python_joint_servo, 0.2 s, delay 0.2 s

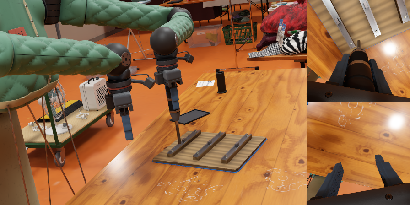R joints 95 54 -112 127 -99 74 44, 599 -213 202, 0 0 -100, 50 -87 0, 60. L joints 71 36 -83 117 73 -93 119, 641 43 195, 0 1 -100, 64 -77 -1, 35. Torso joints 756. Camera 1191 -1274 635, -41 87 -29, 91 38 -15
right.servo_j([1.652, 0.940, -1.952, 2.209, -1.736, 1.291, 0.760])
right.gripper.move(0.060)
left.servo_j([1.232, 0.623, -1.456, 2.034, 1.283, -1.616, 2.082])
left.gripper.move(0.035)
torso.move(0.756)

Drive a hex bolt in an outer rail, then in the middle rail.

right.servo_j([1.650, 0.939, -1.953, 2.209, -1.740, 1.289, 0.762])
left.servo_j([1.251, 0.579, -1.446, 1.894, 1.299, -1.606, 1.986])
left.gripper.move(0.025)
torso.move(0.757)
